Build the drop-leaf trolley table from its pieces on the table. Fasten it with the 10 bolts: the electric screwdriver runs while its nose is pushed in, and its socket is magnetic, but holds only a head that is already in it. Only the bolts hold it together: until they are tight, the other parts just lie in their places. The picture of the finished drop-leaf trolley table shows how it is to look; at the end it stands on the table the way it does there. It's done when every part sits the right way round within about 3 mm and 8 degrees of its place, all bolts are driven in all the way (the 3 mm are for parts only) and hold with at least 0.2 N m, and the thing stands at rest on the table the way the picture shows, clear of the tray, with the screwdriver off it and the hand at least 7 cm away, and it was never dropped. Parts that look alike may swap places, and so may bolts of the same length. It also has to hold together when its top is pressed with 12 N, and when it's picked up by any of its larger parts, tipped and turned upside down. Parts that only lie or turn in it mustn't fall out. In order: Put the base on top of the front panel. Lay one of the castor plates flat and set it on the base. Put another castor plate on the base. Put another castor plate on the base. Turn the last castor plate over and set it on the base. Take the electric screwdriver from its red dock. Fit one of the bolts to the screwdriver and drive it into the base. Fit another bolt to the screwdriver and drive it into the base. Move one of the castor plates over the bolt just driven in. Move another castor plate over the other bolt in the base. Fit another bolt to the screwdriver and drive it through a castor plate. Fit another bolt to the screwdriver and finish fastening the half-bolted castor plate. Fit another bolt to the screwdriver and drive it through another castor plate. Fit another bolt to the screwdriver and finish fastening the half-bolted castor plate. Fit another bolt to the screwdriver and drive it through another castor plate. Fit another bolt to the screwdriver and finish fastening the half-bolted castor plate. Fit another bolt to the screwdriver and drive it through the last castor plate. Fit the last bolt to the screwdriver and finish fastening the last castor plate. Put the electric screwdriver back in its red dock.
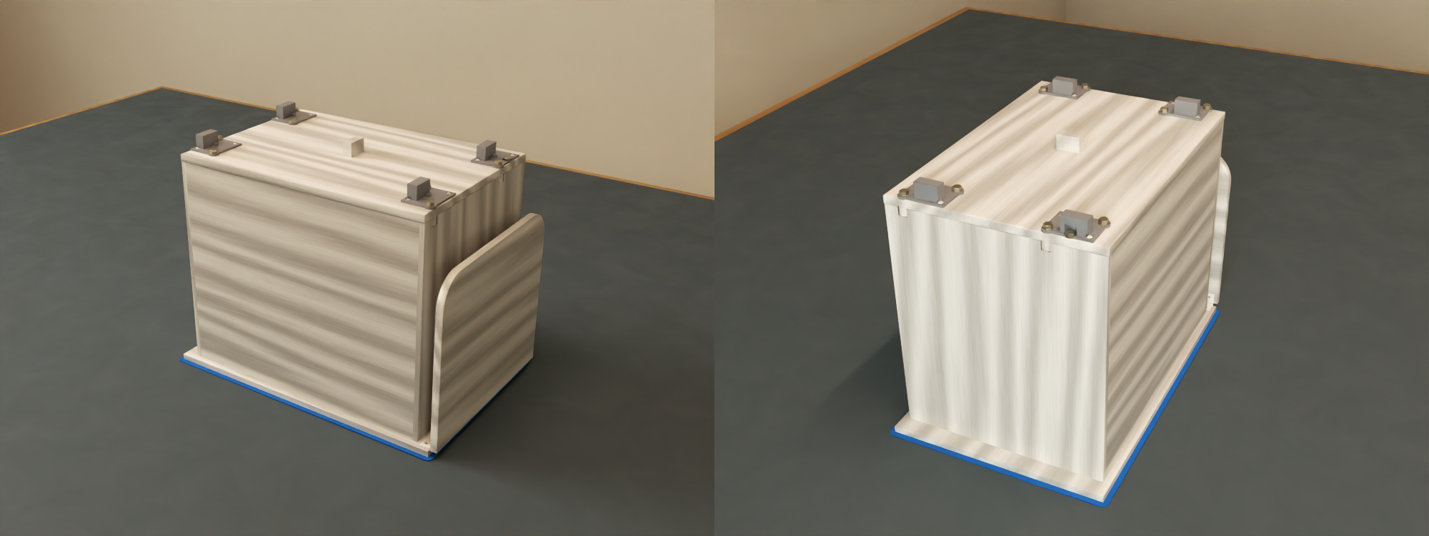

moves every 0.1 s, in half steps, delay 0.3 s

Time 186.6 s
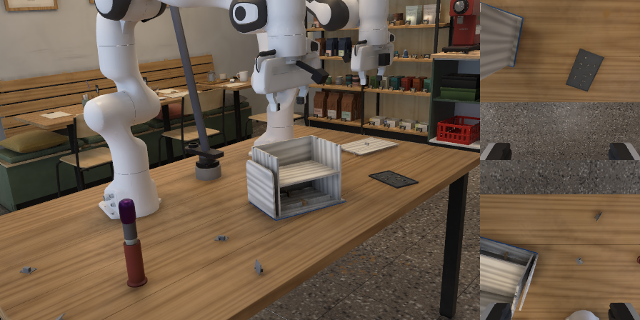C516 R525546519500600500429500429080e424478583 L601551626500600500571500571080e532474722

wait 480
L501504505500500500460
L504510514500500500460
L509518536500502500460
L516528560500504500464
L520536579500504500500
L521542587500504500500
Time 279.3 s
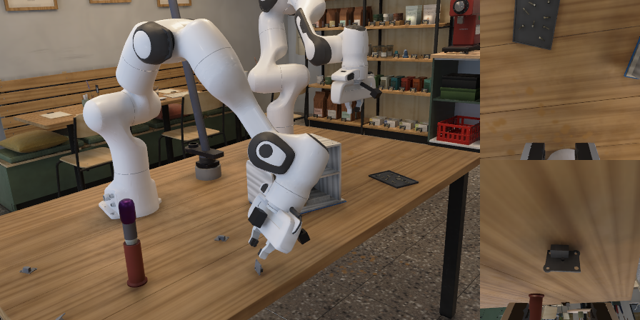C516 R501626492447583482533500406050e454506555 L595581656499600500421499439024e539478748

L532494533
L517496515501498498500
hold
hold
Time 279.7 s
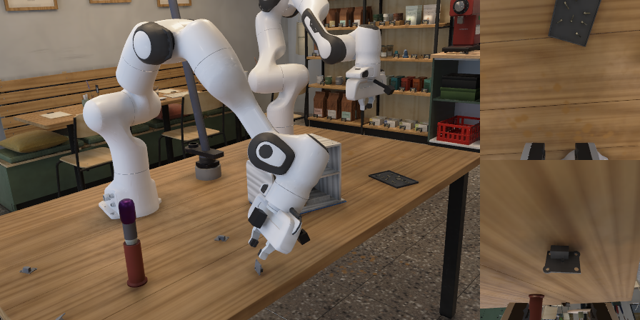C516 R501626492447583482533500405050e454506555 L609581670499600500424499435024e538479752

hold
hold
hold
hold
hold
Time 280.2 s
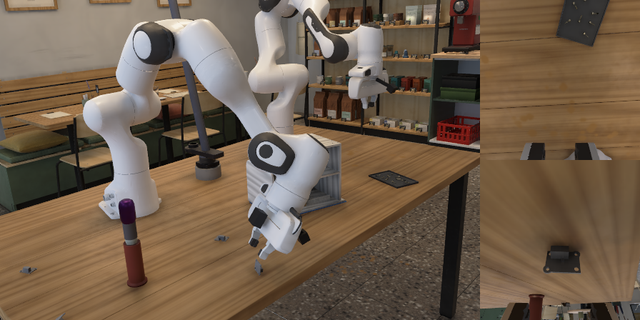C516 R501626492447583482533500405050e454506555 L611580672500600500425500434024e537479752

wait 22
R500504500
R500512500
R500524500
R502536501500498500500
R502538501
R500530500
R501516498
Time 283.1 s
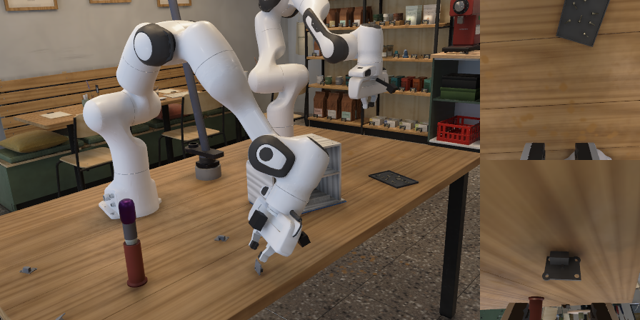C516 R501628492447583482533500405050e455507555 L611580672500600500425500434024e537479752

hold
hold
R500500500500500500460
R500500500500500500460
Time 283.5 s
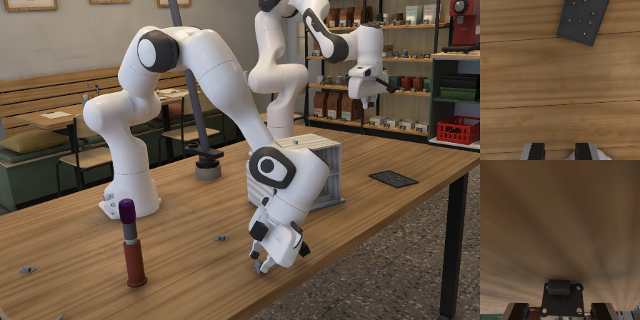C516 R501634492447583482533500406050e457511553 L611580672500600500425500434024e537479752

R500500500500500500460
R500500500500500500465
hold
hold
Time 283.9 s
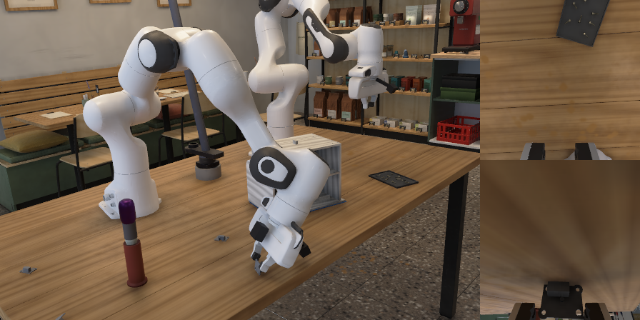C516 R501635492447583481533500406035e457511553 L611580672500600500425500434024e537479752

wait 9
R498500499501500498500
R498498499504500489500
R497498498509500477500
R494498499513500466500
R492498498517502456500
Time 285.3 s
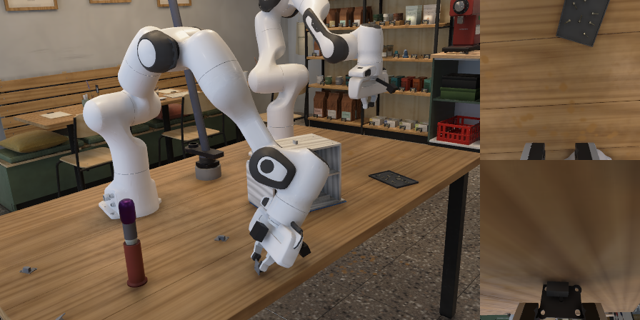C516 R501634492448584482533500406035e457511553 L611580672500600500425500434024e537479752

R490498497518502450500
R491500495519500448500
R491502495519500448500
R491504495518502455500
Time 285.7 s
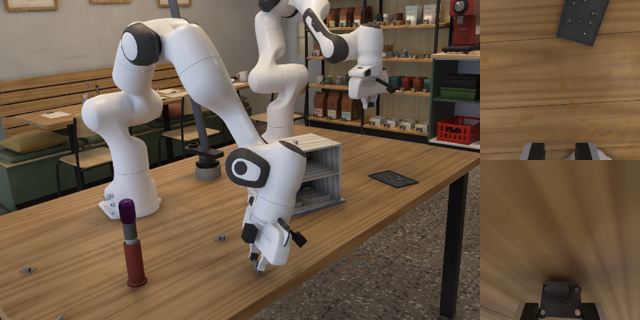C516 R500634491471595490533500406035e449505550 L611580672500600500425500434024e537479752

R489506496511502469500
R489510496
R488514497499500502500
R486518496498500511500
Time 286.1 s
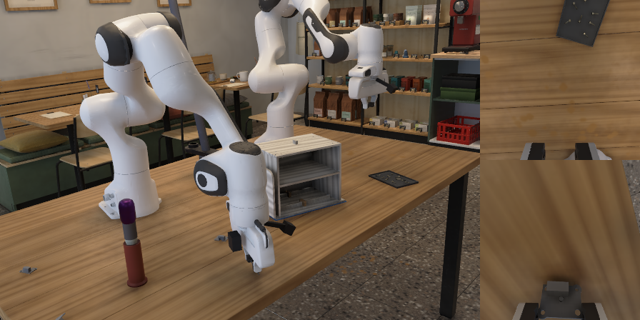C516 R499635491504600502533500406035e435502543 L611580672500600500425500434024e537479752

R488520497497500512500
R491518499497500510514
R495510501499500506513
R499504502
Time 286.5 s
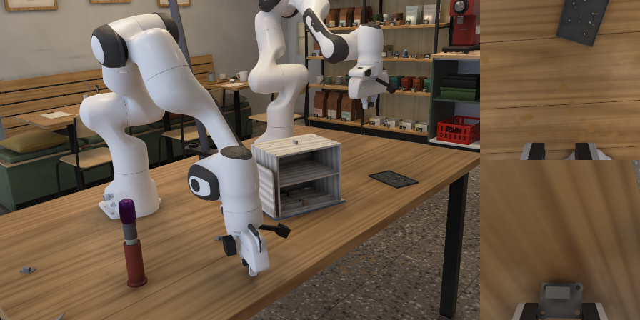C516 R496637490503600501533500406035e434503542 L611580672500600500425500434024e537479752

hold
hold
hold
hold
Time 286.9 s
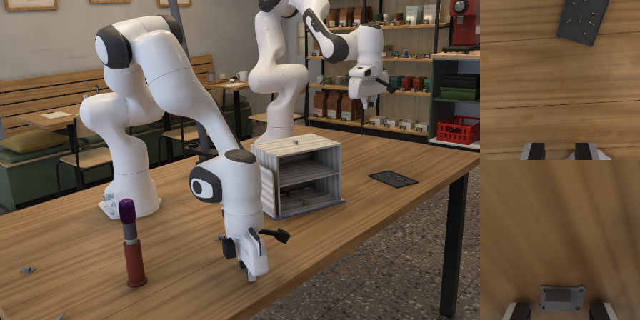C516 R495639490500600500533500406048e436504542 L611580672500600500425500434024e537479752

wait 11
R500496500
R499484497
R499474497500510500500
R501470498500530500500
R503476502500550500472
R506482501500568500500
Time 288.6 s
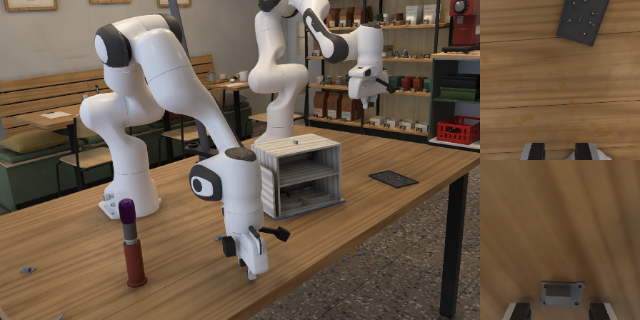C516 R495637489500600500532500405048e435503542 L611580672500600500425500434024e537479752

R505490503500580500500
R507492504500584500500
R509492505500584500500
R509492505499584502500
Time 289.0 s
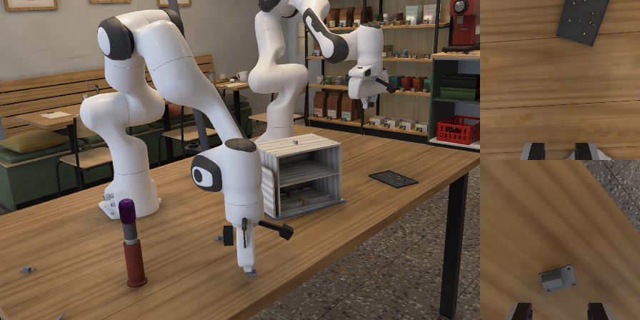C516 R496632490500600500491500400038e436500546 L611580672500600500425500434024e537479752

R506492506499584502500
R507490504500582500500
R505492503500572500500
R505494503500552500500
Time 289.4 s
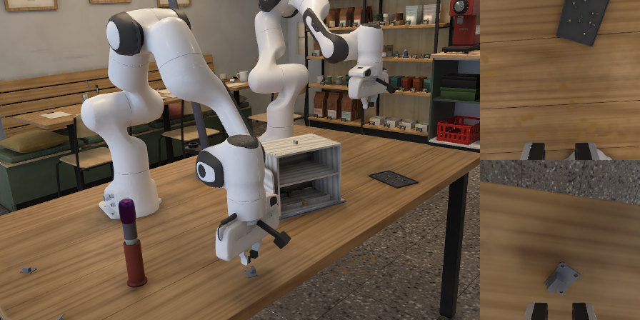C516 R497630491500600500434500425020e441499551 L611580672500600500425500434024e537479752

R502496504500530500500
R500498500501512503500
hold
R500500500500498500500
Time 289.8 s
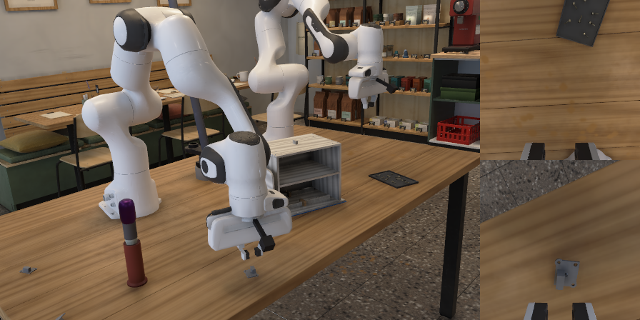C516 R498629491500600500407500464020e444498555 L611580672500600500425500434024e537479752

hold
hold
R500500500500500500500
hold
